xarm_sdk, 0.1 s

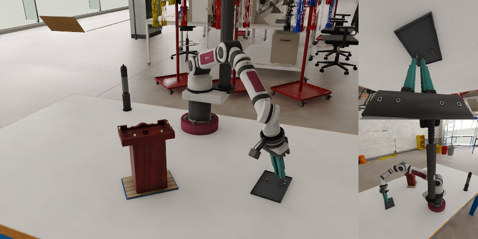R 332 395 54, -29 18 -94, -59 -80 3, 10. Camera 1274 463 649, -83 -37 -41, -40 92 -2
arm.set_servo_cartesian([332.2, 394.7, 54.0, 178.3, 20.2, -37.1])
arm.set_gripper_position(106)

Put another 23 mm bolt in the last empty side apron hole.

arm.set_servo_cartesian([331.5, 399.5, 36.9, 180.1, 21.7, -36.4])
